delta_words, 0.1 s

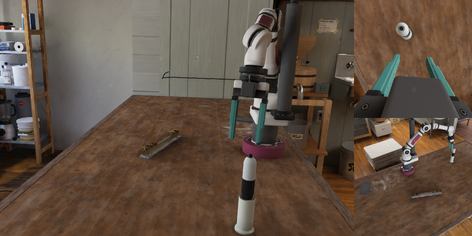R 178 249 789, -9 98 -18, -91 0 42, 56. Camera 470, 1 25 97, 100 -2 0

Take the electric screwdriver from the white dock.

R right 9 up 5 near 34 tipnear 3 ccw 6 tipleft 1
